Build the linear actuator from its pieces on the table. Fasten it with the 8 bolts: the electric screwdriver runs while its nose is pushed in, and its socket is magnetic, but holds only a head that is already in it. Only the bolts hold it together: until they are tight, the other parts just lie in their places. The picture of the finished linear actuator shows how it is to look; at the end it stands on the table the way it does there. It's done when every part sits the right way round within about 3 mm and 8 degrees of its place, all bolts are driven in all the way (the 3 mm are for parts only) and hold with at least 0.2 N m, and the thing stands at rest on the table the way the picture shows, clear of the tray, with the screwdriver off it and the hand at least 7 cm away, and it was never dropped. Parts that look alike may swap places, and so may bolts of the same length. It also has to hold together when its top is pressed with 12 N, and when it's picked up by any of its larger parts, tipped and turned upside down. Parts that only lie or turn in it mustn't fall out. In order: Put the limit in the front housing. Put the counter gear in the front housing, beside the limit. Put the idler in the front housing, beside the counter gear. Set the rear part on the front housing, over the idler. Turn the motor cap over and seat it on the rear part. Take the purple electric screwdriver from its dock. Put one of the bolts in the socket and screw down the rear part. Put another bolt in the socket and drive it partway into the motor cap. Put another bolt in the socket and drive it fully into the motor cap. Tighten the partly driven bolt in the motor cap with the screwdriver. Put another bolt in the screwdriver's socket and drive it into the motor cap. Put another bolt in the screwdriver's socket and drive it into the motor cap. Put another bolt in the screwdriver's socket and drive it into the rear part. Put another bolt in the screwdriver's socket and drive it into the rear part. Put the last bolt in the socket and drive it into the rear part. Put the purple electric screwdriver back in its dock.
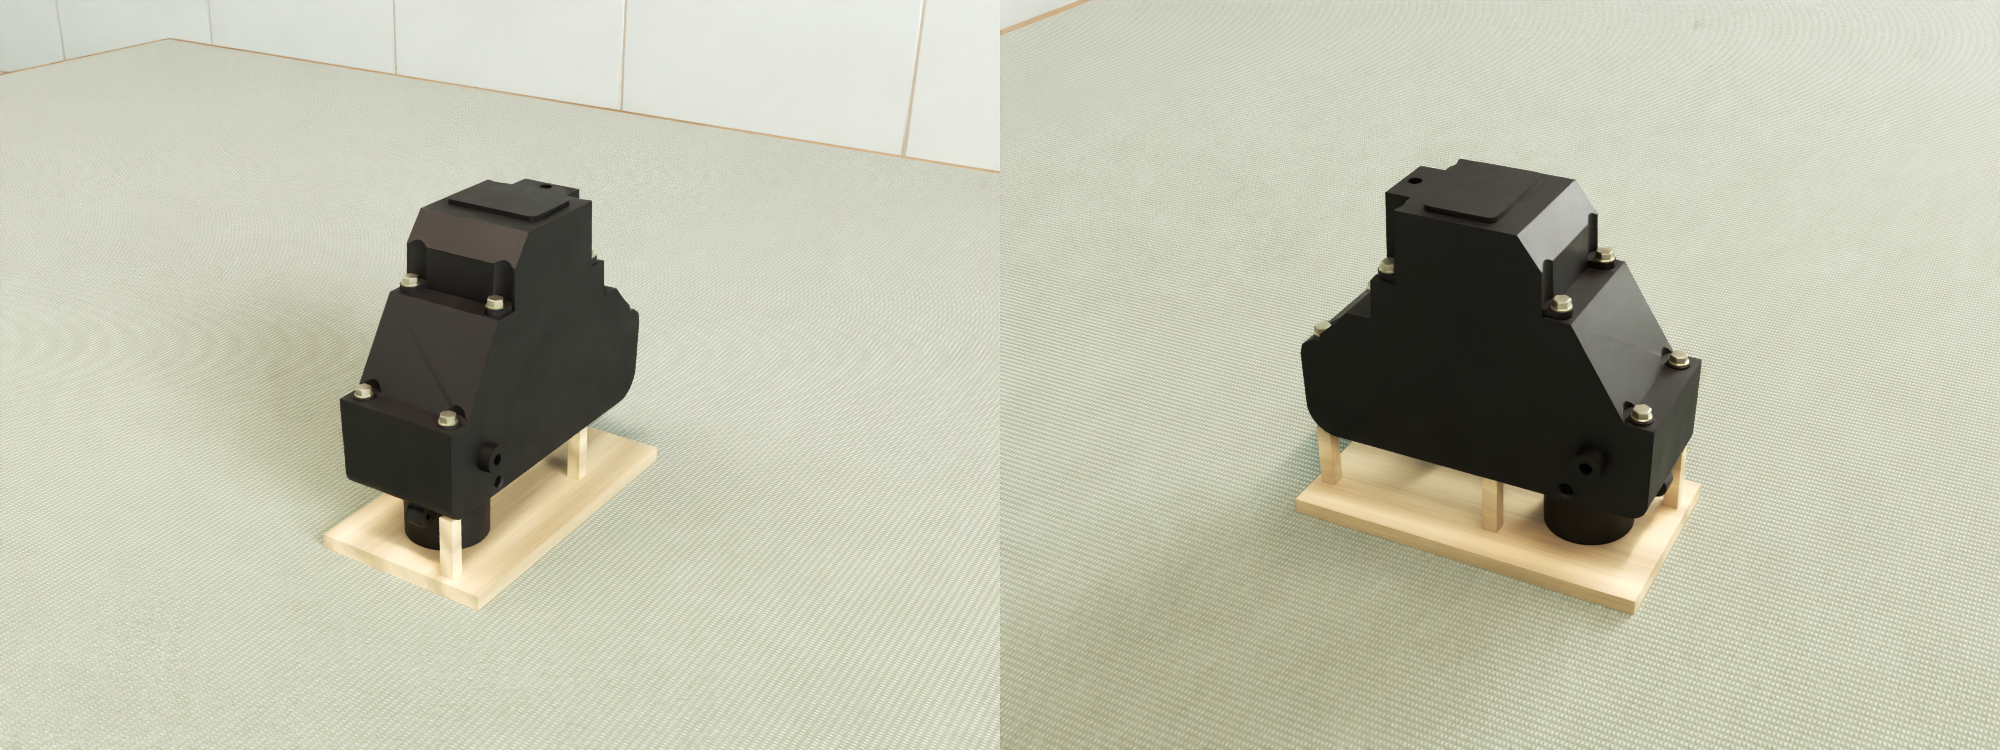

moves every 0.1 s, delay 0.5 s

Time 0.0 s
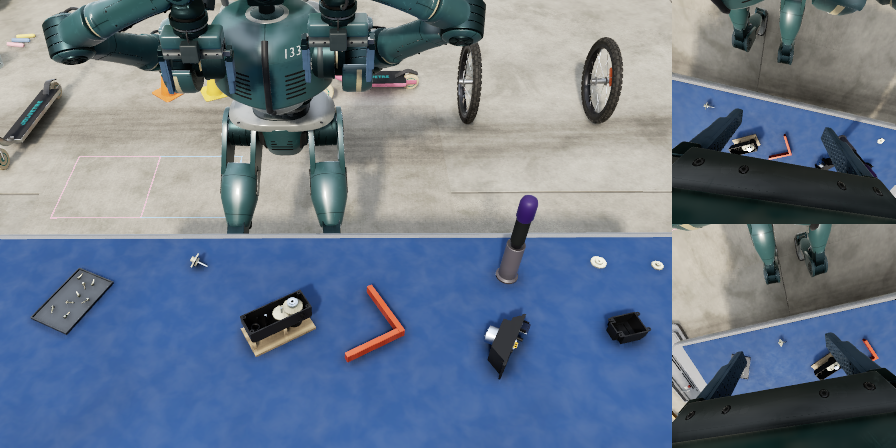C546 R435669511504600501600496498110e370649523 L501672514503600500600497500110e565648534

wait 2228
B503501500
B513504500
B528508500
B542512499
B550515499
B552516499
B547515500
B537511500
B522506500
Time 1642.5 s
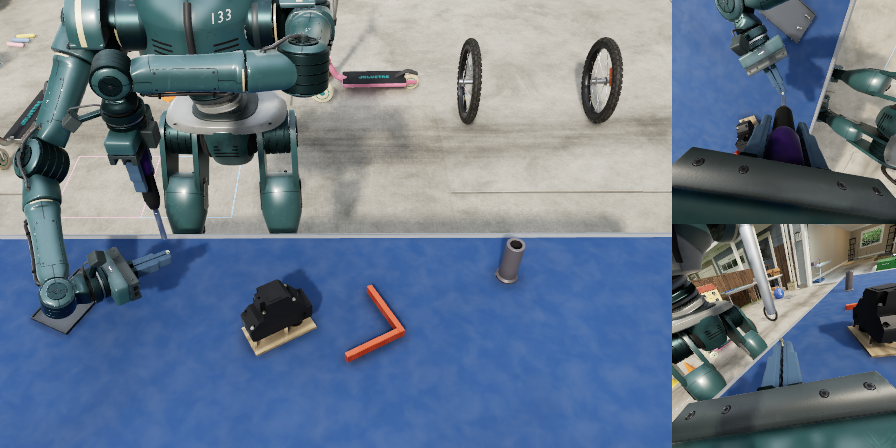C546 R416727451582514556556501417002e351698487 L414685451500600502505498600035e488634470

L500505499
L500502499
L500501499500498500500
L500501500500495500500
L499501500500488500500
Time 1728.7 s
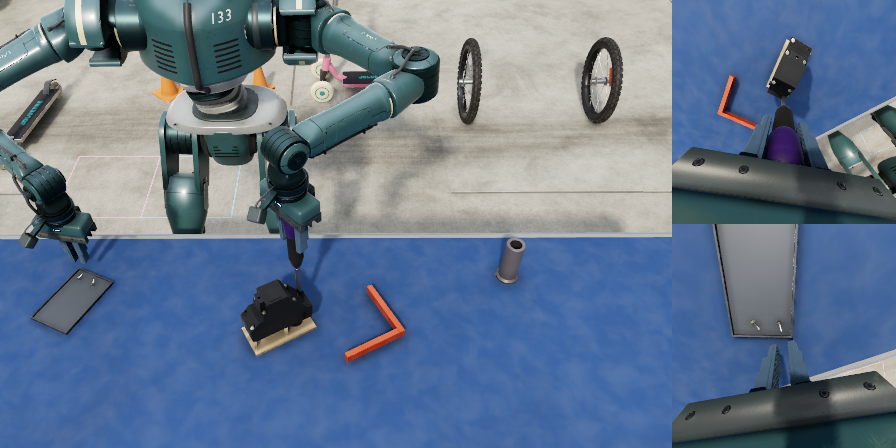C546 R359749463497600499402497520013e306676514 L481710435498600502432497573035e537649486

R501504499
hold
hold
R500500500500500500497
hold
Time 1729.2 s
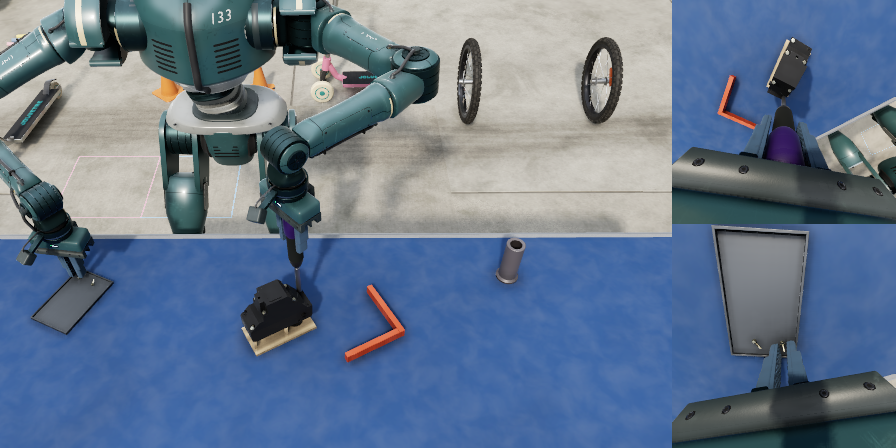C546 R358755457497600499402497517010e308678512 L481710435498600502432498573035e537649486

R500501499500500500497
R500501499
hold
R501501497
R502501495
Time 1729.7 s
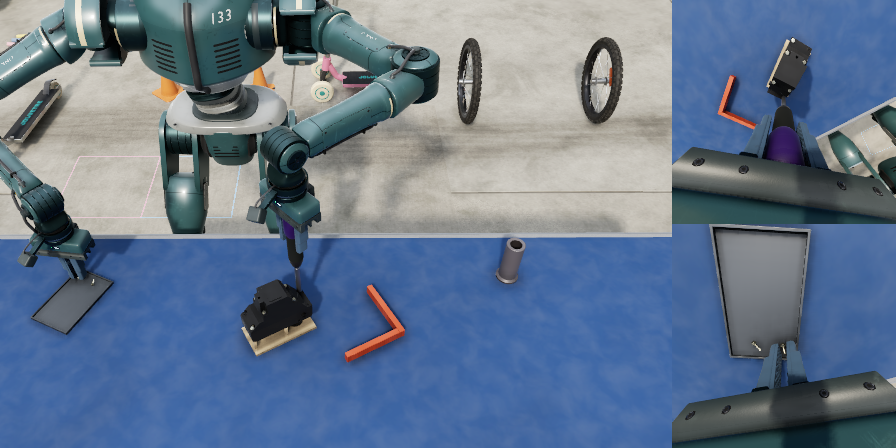C546 R358756457497600499401497517005e308679512 L481710435498600502432498573035e537649486

R503502494
R502502494500500500511
hold
R500502498
hold
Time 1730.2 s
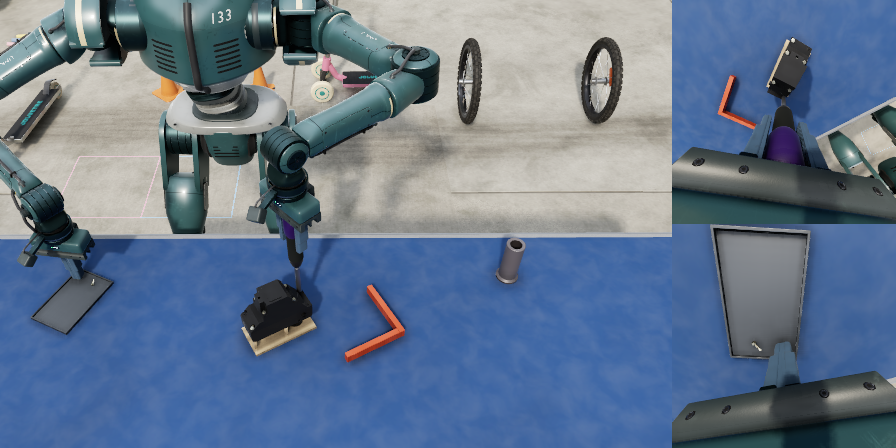C546 R358756456497600499401497517000e308679511 L481710435498600501432498573035e537649486

R500501499
R500496499
R501491501501500500497
R503487509
R504486517
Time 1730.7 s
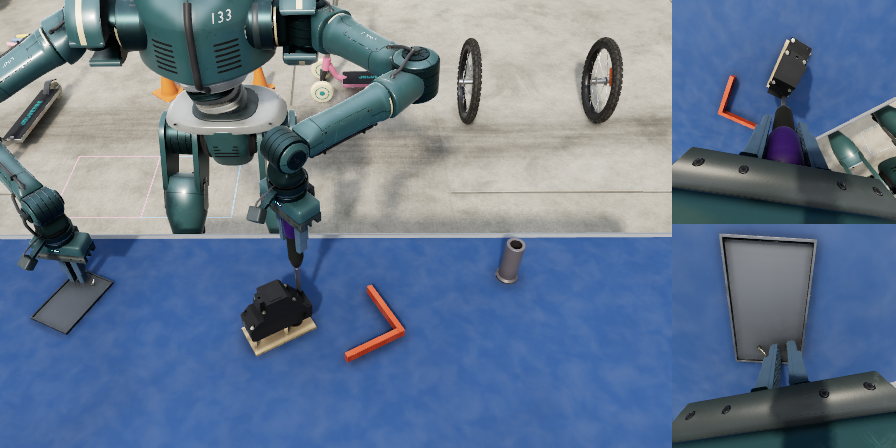C546 R359756454497600499401497517011e309679510 L481710435498600501432498573035e537649486

R504489518500500500503
R502493514
R501497508
hold
hold
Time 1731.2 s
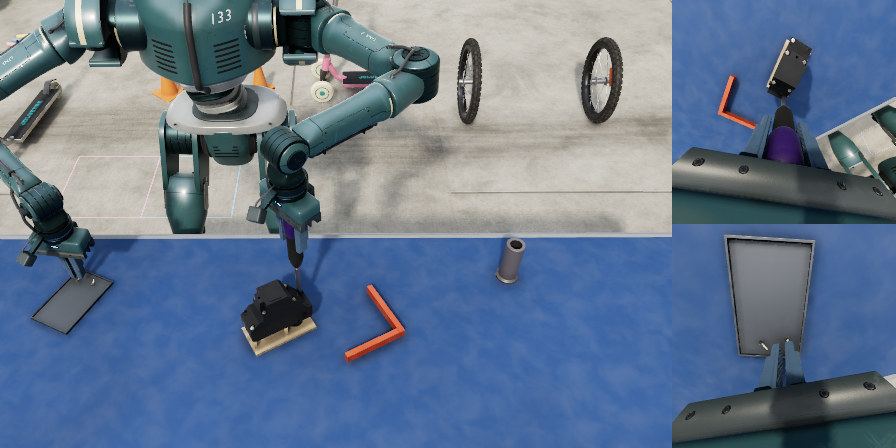C546 R359752456497600500401497517006e308678511 L481710435498600502432498573035e537649486

hold
hold
hold
hold
hold
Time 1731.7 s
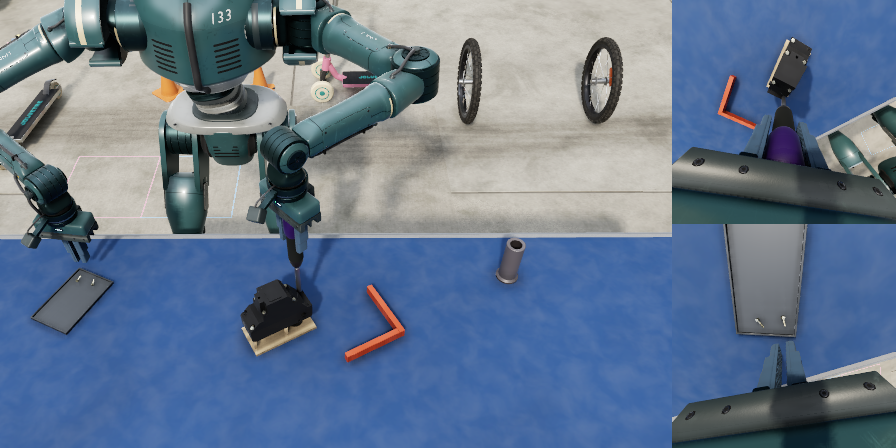C546 R361748462497600499401497517008e306676514 L481710435498600502432498573035e537649486

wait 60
R500501499
R499503497
R498506493
R496510490500499500500
R495513489
R496513491
R498511493
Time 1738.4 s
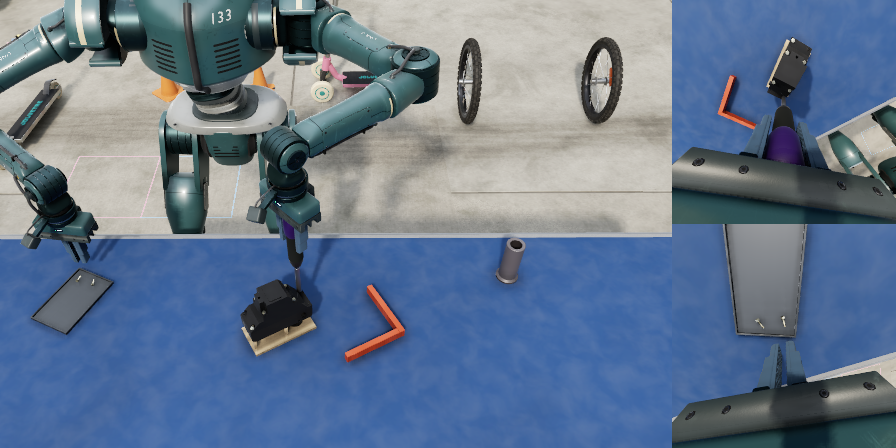C546 R360749462497600499401497517008e306676514 L481710435498600501432498573035e537649486

R499509496
R500508499
R500505500
R500503499
hold
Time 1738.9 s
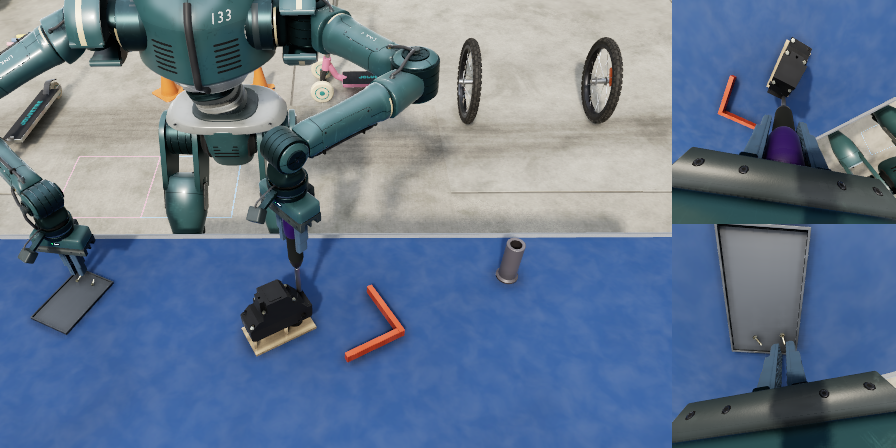C546 R358754457497600500401497516008e308678512 L481710435498600502432498573035e537649486

hold
R500501500500500500497
hold
R501501500500500500497
hold
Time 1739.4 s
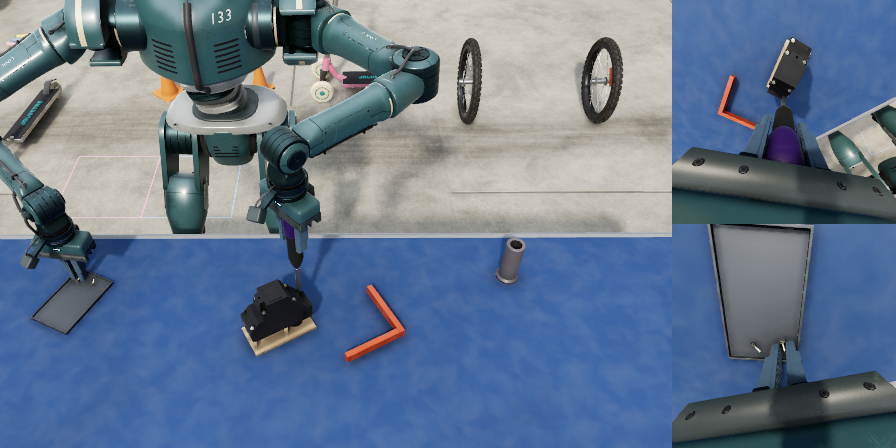C546 R358757457497600499401497516008e309679512 L481710435498600501432498573035e537649486

hold
hold
hold
hold
hold
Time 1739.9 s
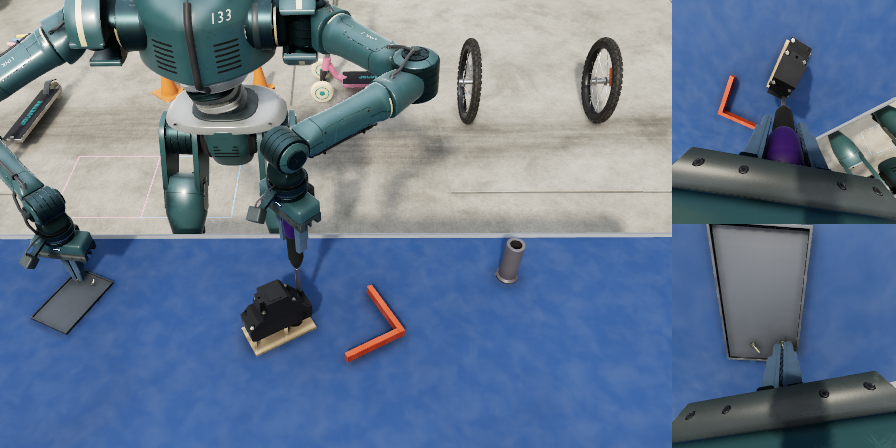C546 R358757457497600499401497516002e308679512 L481710435498600501432498573035e537649486

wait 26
R500498499 L501499499500499500500
R500492499 L501484500500496500500
R500486499 L502478500499495500500
R501484500 L501484500
R500488500
R500495500 L500499500
hold
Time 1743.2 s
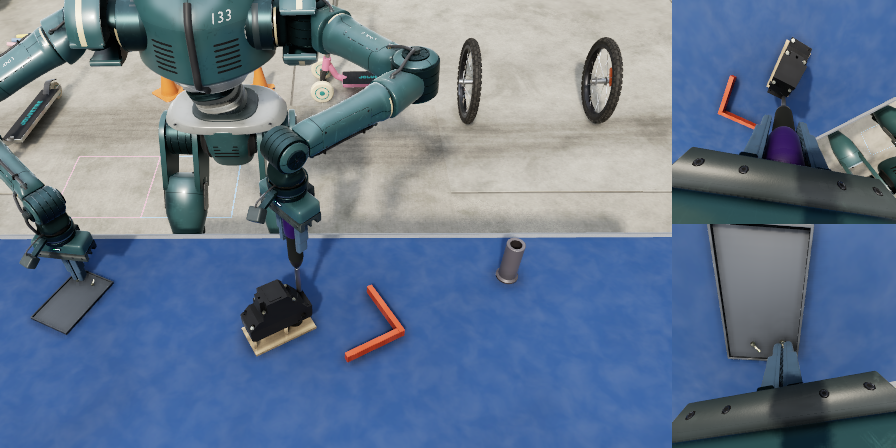C546 R358757457497600499401497516002e308679512 L481709435498600502432498573035e537649486

hold
hold
hold
hold
hold
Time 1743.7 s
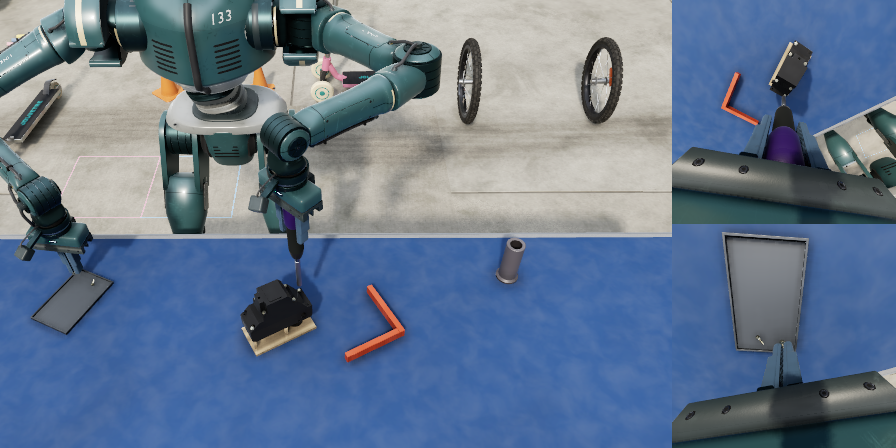C546 R358751457497600499401497516002e307677512 L482704435498600501429498570035e537647487

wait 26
R500499500 L500498500
R500498499 L499496500
R503496497496500500500 L496488500500499500500
R508495494492500501500 L491477500500498500500
R513494491488499502500 L485468500500496500500
R518494487485499502500 L480464499500494500500
R519494486483499501500 L478461498500493500500
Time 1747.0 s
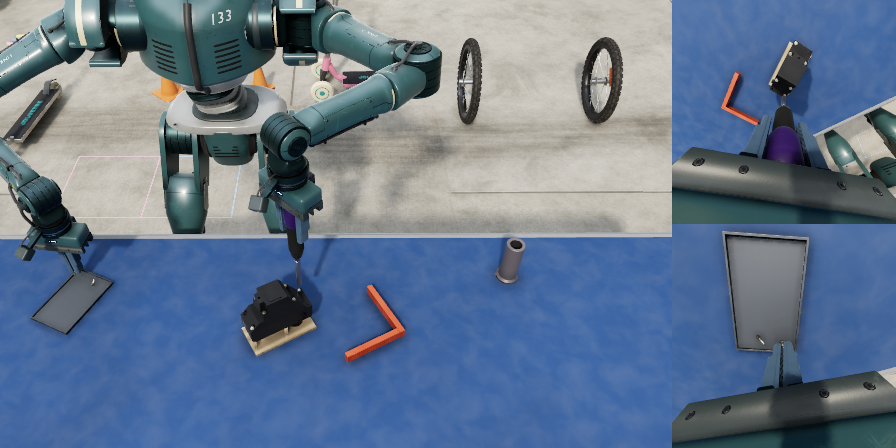C546 R358751457497600499401497516002e307677512 L482703435498600501429498570035e537646487

R520492485482499501500 L477458498500493500500
R521491485482499502500 L476457498500493500500
R521491486482499502500 L474458497500493500500
R521490487482499502500 L472465496500492500500e471472494
R521489487482499501500e510509491 L469473496500491500500
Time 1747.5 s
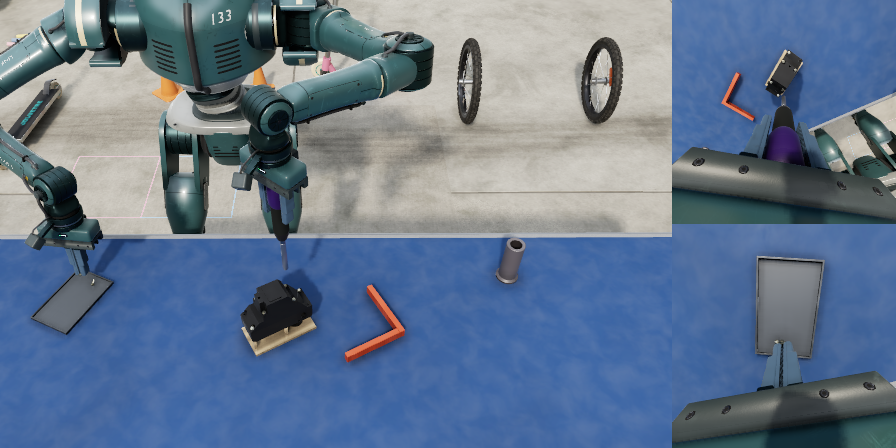C546 R365747452494598479401497516002e308678511 L475689435498600501424498565035e533641484

R520489487483499501500 L465488495499490500500
R519490486483499502500 L460504493499489500500
R520491486482499502500 L457515493500488500500
R519490486482500502500 L456519495500487500500
R519489487482499502500 L456519496500487500500e464503492
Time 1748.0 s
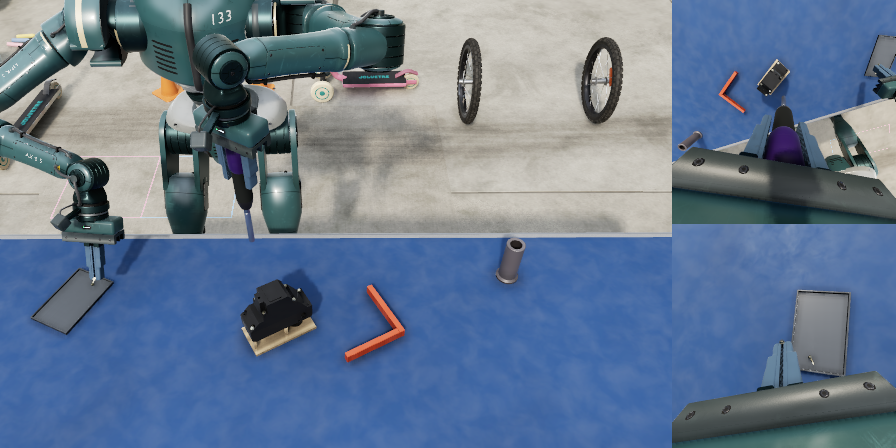C546 R377741445492585448401499514002e312683508 L461668433498600501415498553035e519629480

R519488488482499502500 L456517496500487500500
R520489489483499502500 L456515495499487500500
R521489489483499502500 L456514495499487500500
R522488489482499501500 L459513495500488500500
R521488489482499501500 L462511495500488501500
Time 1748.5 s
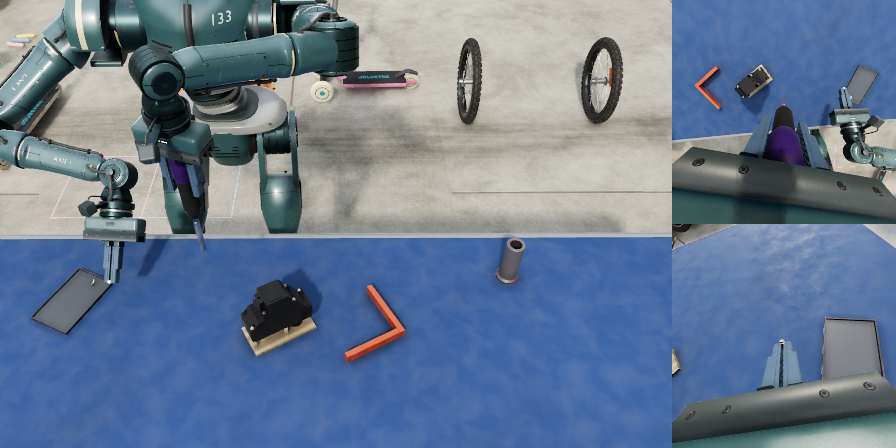C546 R387734438490563423401500513002e319690504 L438673431498600500405498532035e500627474

R519489490483499502500 L471507496499491501500
R517490491485499502500 L483503498499495500500
R513492494489499501500 L493501499
R508497497
R504500499498500500500
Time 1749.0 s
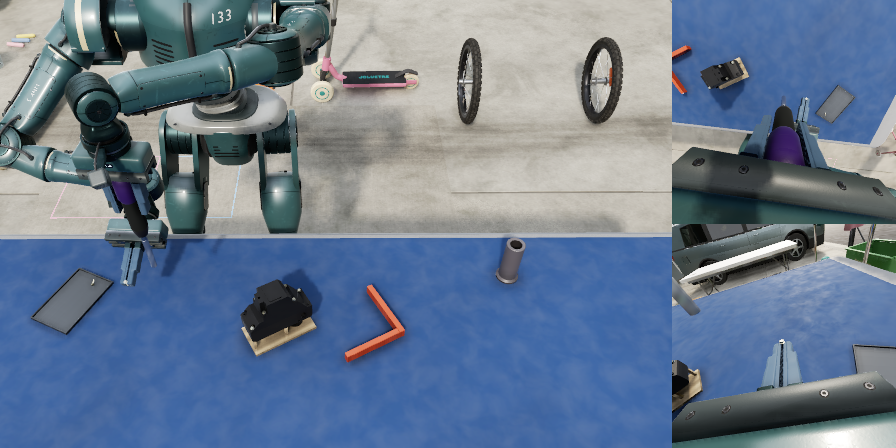C546 R399728433490534407401501512002e329697500 L415681429498600500400498509035e476630472

hold
R500500500
hold
hold
hold
